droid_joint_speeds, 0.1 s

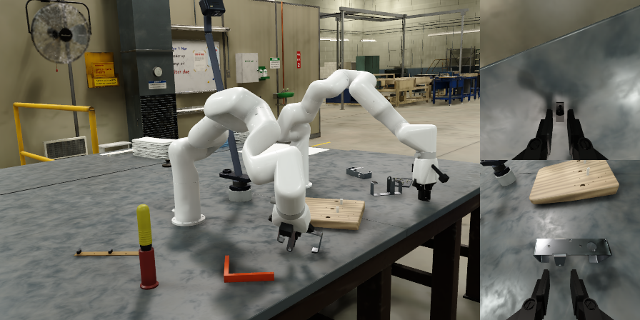R joints 10 56 -39 72 49 109 -146, 572 -343 87, -46 56 -69, 86 46 -20, 30. L joints 16 39 -32 105 29 45 -52, 609 457 27, 1 -1 -100, -33 -94 0, 19. Camera 1361 -1286 538, -71 68 -19, 69 72 -4

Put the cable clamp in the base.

[0.00, 0.00, 0.00, 0.00, 0.00, 0.00, 0.00, 0.67, 0.00, 0.00, 0.00, 0.00, 0.00, 0.00, 0.00, 1.00]
